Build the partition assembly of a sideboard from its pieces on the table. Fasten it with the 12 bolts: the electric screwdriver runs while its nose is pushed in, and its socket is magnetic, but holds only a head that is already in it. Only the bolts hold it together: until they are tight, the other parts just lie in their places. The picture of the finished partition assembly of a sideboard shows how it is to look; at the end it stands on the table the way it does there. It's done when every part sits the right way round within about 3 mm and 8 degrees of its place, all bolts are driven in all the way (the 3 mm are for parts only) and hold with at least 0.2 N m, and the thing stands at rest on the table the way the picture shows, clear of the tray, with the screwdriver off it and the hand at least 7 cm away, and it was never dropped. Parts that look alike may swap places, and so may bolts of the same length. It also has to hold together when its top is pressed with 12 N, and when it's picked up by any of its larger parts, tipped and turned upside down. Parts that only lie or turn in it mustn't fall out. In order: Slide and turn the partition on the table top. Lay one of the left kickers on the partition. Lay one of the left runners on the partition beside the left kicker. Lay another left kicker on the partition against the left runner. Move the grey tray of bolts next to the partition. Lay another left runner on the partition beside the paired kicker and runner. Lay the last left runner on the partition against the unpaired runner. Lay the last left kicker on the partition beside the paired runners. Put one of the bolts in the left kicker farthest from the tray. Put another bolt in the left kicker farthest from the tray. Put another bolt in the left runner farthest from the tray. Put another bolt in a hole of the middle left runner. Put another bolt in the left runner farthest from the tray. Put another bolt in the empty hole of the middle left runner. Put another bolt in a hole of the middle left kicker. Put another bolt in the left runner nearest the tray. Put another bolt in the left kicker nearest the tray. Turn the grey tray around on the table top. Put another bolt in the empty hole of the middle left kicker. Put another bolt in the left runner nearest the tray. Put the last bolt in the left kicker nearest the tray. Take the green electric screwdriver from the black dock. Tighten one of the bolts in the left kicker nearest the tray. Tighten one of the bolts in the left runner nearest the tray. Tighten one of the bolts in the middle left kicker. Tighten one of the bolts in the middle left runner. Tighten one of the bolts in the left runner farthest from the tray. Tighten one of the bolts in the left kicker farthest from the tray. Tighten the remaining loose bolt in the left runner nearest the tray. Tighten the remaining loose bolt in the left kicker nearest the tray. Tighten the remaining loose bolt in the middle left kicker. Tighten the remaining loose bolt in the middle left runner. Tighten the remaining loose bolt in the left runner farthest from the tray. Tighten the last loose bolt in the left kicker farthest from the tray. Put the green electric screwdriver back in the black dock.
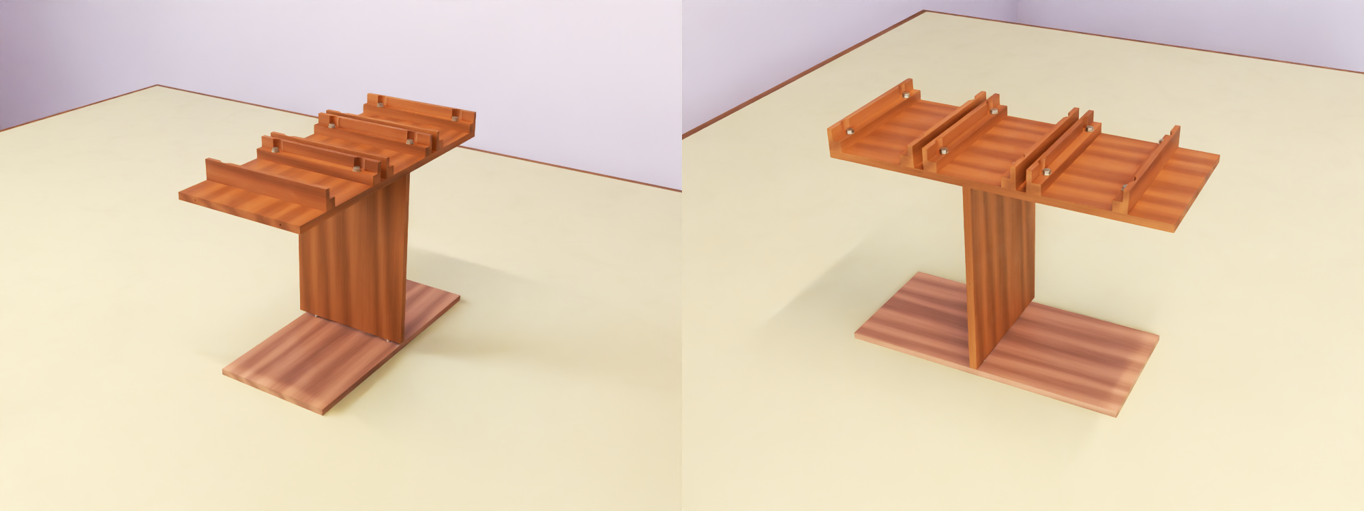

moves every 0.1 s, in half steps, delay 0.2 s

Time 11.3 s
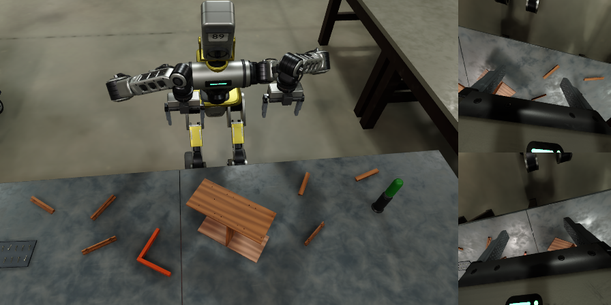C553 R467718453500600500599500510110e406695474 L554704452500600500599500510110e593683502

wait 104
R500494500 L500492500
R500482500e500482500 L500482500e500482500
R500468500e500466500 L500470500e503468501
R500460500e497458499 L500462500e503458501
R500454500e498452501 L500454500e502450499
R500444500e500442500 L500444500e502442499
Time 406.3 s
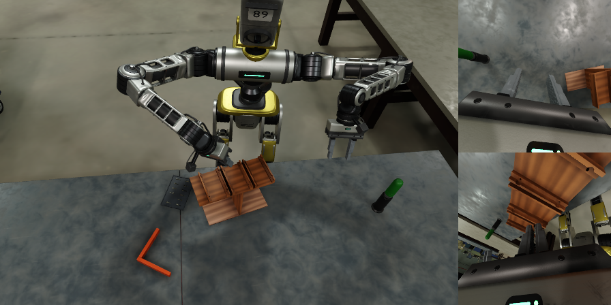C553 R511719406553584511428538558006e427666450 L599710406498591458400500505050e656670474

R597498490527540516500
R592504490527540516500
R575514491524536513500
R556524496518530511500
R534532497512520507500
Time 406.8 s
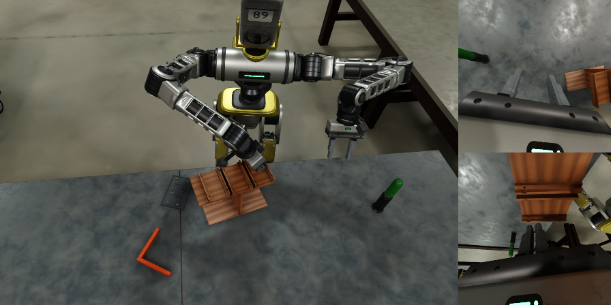C553 R537720403544588516452508588006e454657438 L599710406498591458400500505050e656670474

R514538498506510504500
R504534498503504501500
R499524498500502500500
R499514498
hold
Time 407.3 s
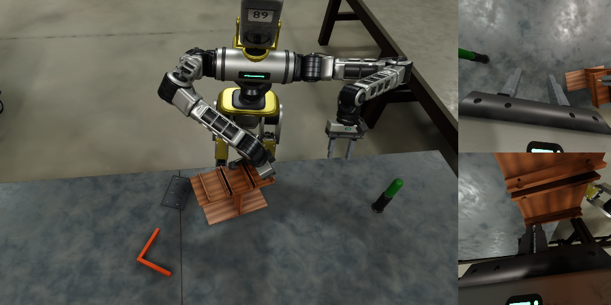C553 R543728402542589518464498593006e464660434 L599710406498591458400500505050e656670474

hold
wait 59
R499502498
R501506497
R501508497
R499506498
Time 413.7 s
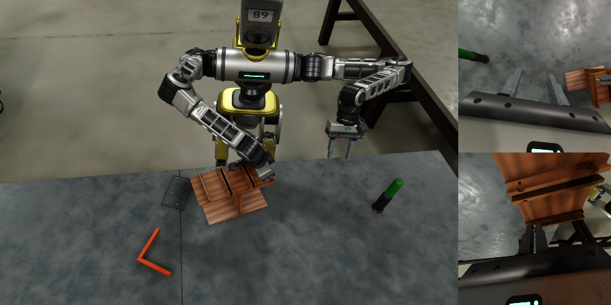C553 R543730402542589517465499594006e464661434 L599710406498591458400500505050e656670474

R499504498
hold
R500504500
hold
R500506500
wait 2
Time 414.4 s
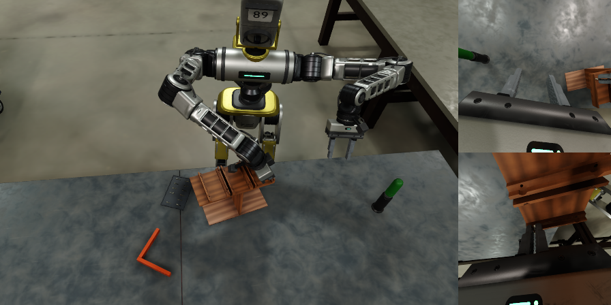C553 R543731402543589517465499594006e464662434 L599710406498591458400500505050e656670474

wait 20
R500504500
R500500500
R503498501
R501496502
hold
R500502500
hold
R500506500
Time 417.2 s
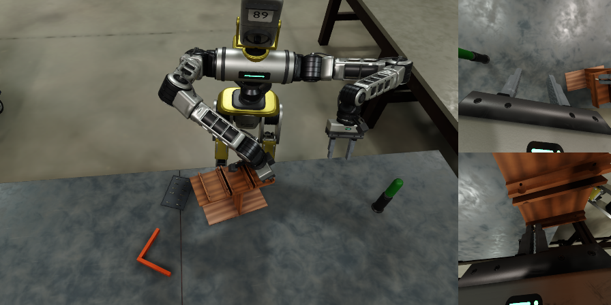C553 R543731402542589517465499594006e464661434 L599710406498591458400500505050e656670474

hold
hold
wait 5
R500502500
R500504500
hold
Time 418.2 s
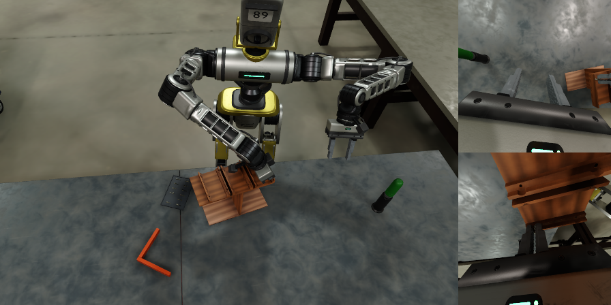C553 R543732402542589517465499593006e464662434 L599710406498591458400500505050e656670474

hold
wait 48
R500502500
hold
R500502500
R500502500500500500514
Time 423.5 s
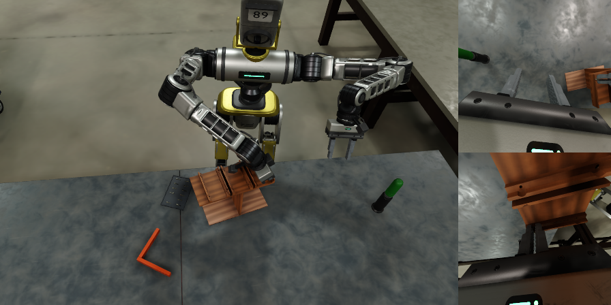C553 R543732402542589517465499594006e464662433 L599710406498591458400500505050e656670474

R500502500500500500507
R500500500
hold
R500496500
R500492500
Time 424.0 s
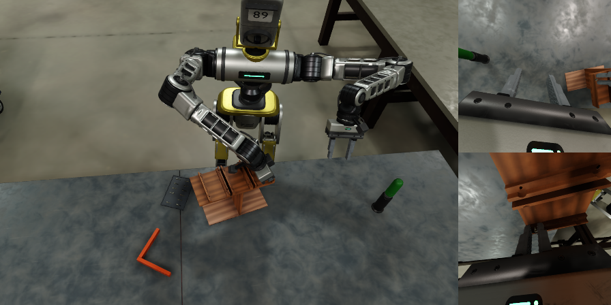C553 R543733402542589517465499594013e464662433 L599710406498591458400500505050e656670474

R497482499
R496470500500498500500
R487460500495494498500
R471460500489486494500
R449466500482478491500
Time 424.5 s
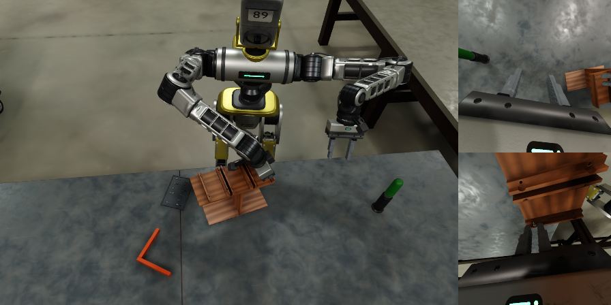C553 R542727402542589518463499593013e464661434 L599710406498591458400500505050e656670474

R424480498476468487500
R407490499471462485513
R400494503468458484500
R397496506465458486500
R395500507463458486500
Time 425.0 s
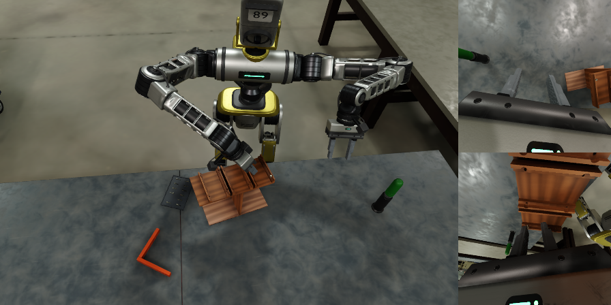C553 R524721402549587510441524577026e445660440 L599710406498591458400500505050e656670474

R396502504464458488500e416532561
R395504503464458488500
R396502504462458489500
R399498505461460492500
R401496504459460493500
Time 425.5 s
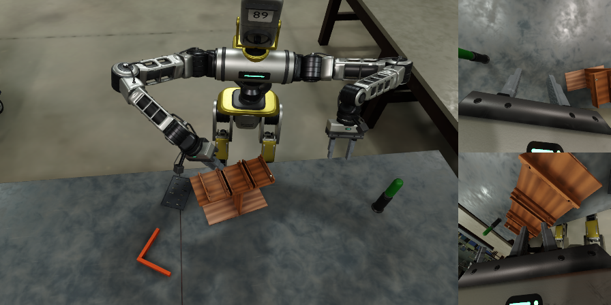C553 R495721403557582501423553536026e420669457 L599710406498591458400500505050e656670474

R402496504459460493500e461526562
R401496500459462493500
R399498496457462493500
R404506498456464496500
R412510501456466496500
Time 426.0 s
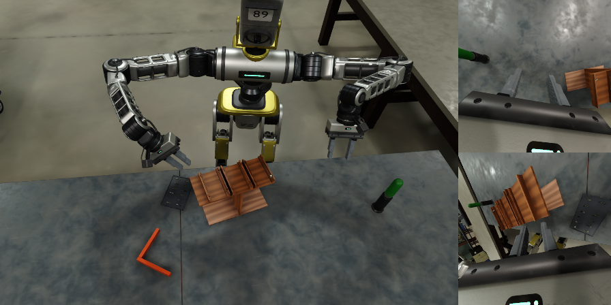C553 R467720404564576492424562484026e407677475 L599710406498591458400500505050e656670474

R430526502457466498500
R454548501455466499500
R476572500453466500500
R492592502453468500500
R498604501453470502500
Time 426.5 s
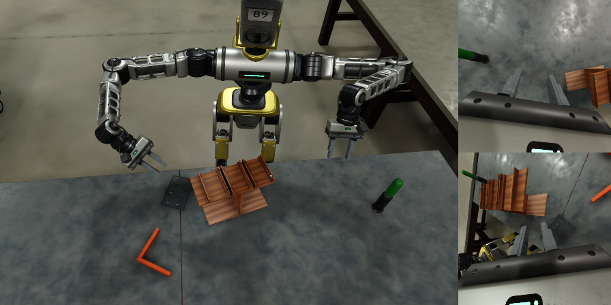C553 R449728405570569483438547437026e404684485 L599710406498591458400500505050e656670474

R496606497451470503500
R498606496451470503500e506526480
R500606496453472504500
R503598496458476504500
R504586498467482504500
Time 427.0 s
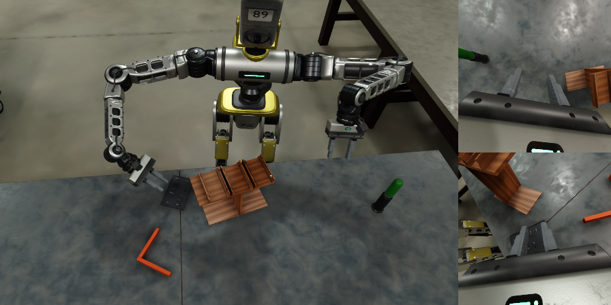C553 R448756404575561475461511409026e404691484 L599710406498591458400500505050e656670474

R501566497479488503500
R498542496489494501500
R499522498
R500508500498500501500
hold
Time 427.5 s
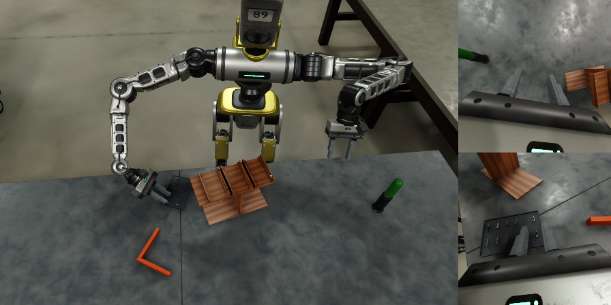C553 R448774404577557472472490404026e407701478 L599710406498591458400500505050e656670474

hold
hold
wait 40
R500500500500500500487
R500504500
R501508497500502500500
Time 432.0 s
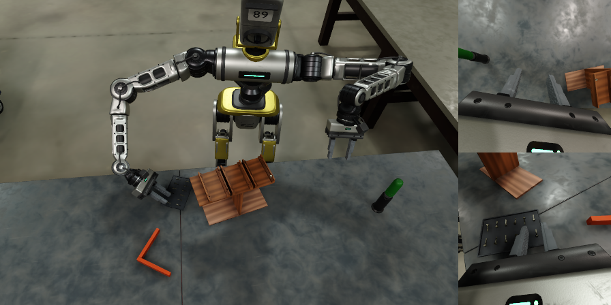C553 R448775404577557471472489405026e407701478 L599710406498591458400500505050e656670474

R501514497500504500500
R501516497
R501514497500502500500
R502512499
R500508500
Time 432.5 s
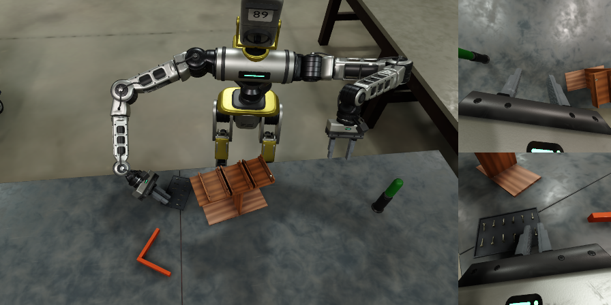C553 R448777403576557470470489405013e408703477 L599710406498591458400500505050e656670474

R500506500
hold
hold
R501500502500500500487
hold
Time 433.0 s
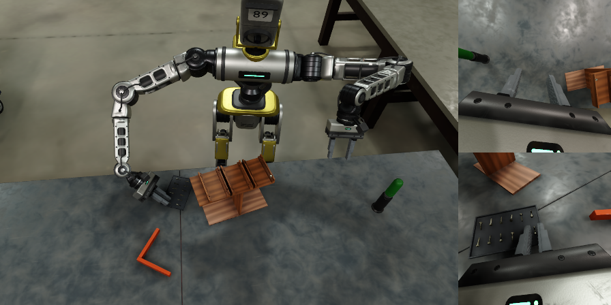C553 R449779403576557469470489405013e409704477 L599710406498591458400500505050e656670474

R501502502
hold
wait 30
R500492500
R501480502503500501500
R507454501511506499500
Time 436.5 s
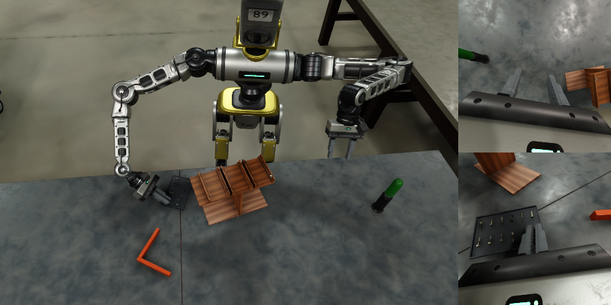C553 R449779403576557469470489405005e408704477 L599710406498591458400500505050e656670474

R516434501521512497500
R524418504533518496500
R532408507546524494500e486446518
R538406511553530495500 Le500498500
R543408513556534496500e495460513
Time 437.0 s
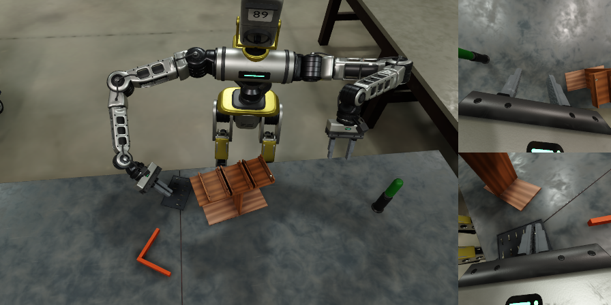C553 R453763404574561473460509409005e405696481 L599710406498591458400500505050e656670474

R543408511556536498500 L500500500
R538410511556538498500
R540406510555540499500
R544408510555540501500
R551416509554540501500
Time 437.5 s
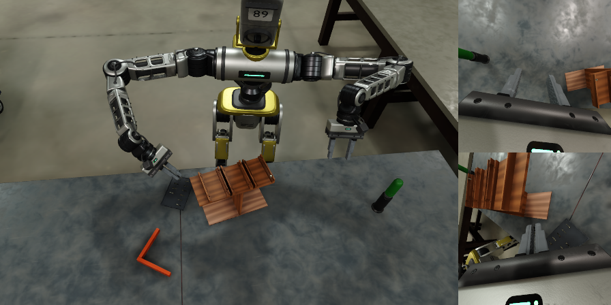C553 R464738407568571483435549443005e404685484 L599710406498591458400500505050e656670474

R557430509552540502500e515460466
R568454513549542506500
R580476516548542508500
R591494519548544508500
R597506523548546508500
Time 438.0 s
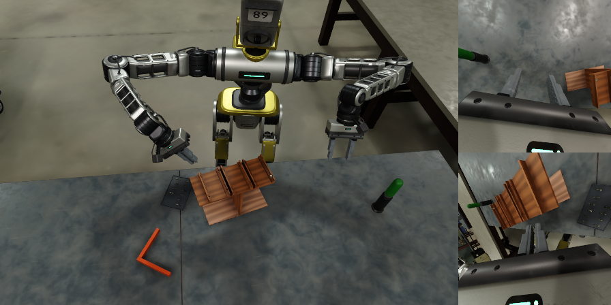C553 R480720410561579494421561499005e407675476 L599710406498591458400500505050e656670474

R601508521546546509500e552452436
R602506521545548512500
R604506520544550515500
R605506522543550515500
R602504521541548516500
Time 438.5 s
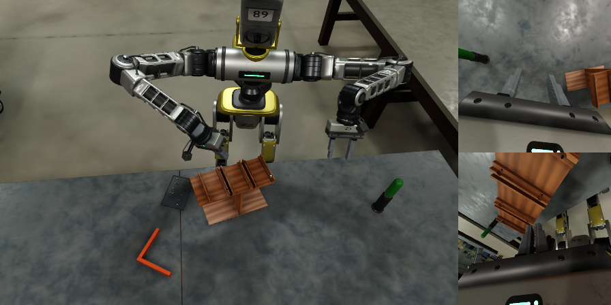C553 R507721416552585506428540556005e420663459 L599710406498591458400500505050e656670474

R594508518539548517500
R579514514534542515500
R562518511526534512500
R539526508517524508500
R518532505508512503500
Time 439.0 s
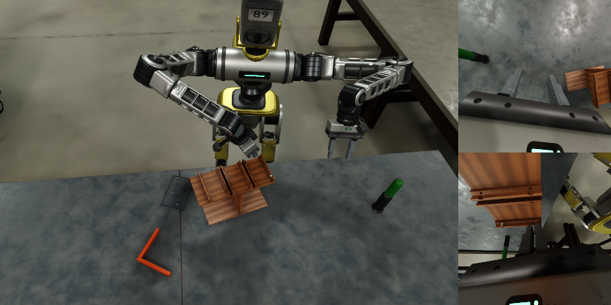C553 R532724420543589516456505590005e445652444 L599710406498591458400500505050e656670474

R505528502503504501500
R500518500
R498510501
hold
hold
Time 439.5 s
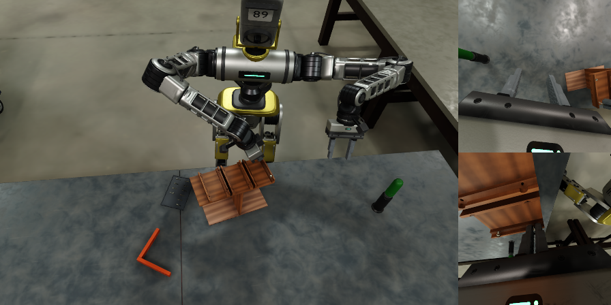C553 R536730421542589518464498593005e453653440 L599710406498591458400500505050e656670474

hold
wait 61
R500502500
R498504501
R498504501
R498504501
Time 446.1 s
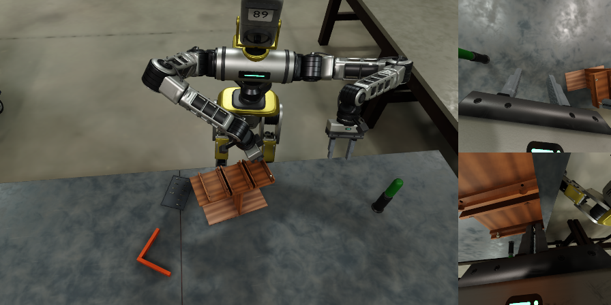C553 R535731421542589518464499593005e452653440 L599710406498591458400500505050e656670474

R500504500
R500504500
hold
hold
hold
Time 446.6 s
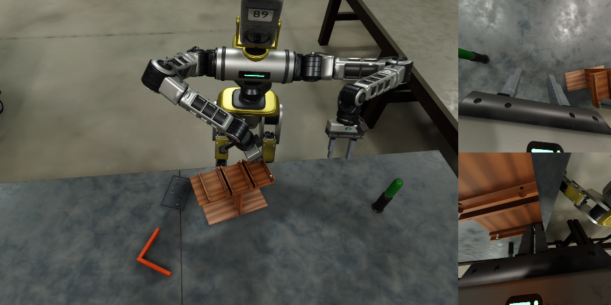C553 R535732422542589518464499593005e452653440 L599710406498591458400500505050e656670474

hold
hold
hold
hold
hold
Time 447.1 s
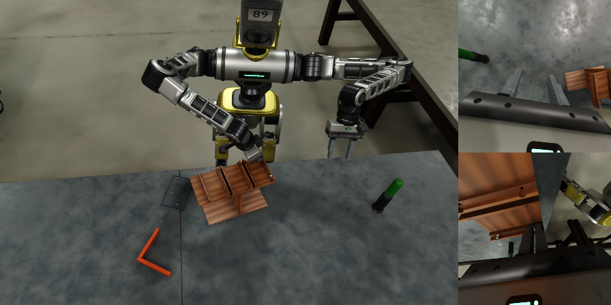C553 R535732422542589518464499593005e452654440 L599710406498591458400500505050e656670474

hold
hold
hold
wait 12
R500500500
R501496502
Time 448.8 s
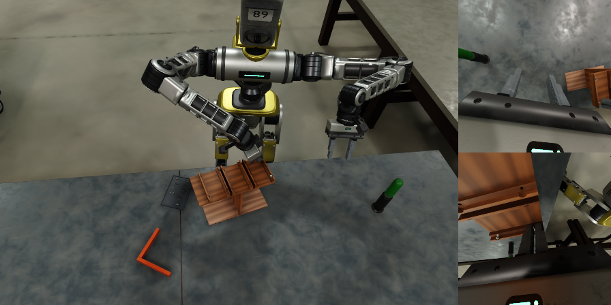C553 R535732422542589518464499593005e452654440 L599710406498591458400500505050e656670474

hold
hold
hold
R502502499
R502504499
R500504500
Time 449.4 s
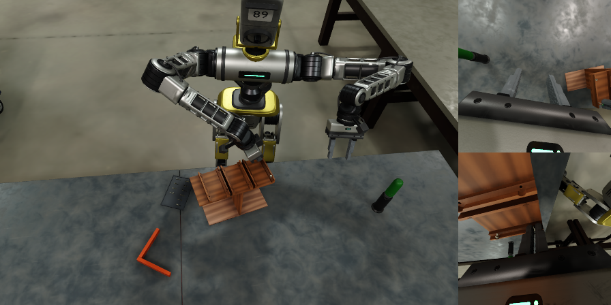C553 R535731422542589518464499593005e452653440 L599710406498591458400500505050e656670474

hold
hold
hold
hold
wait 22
R500498500
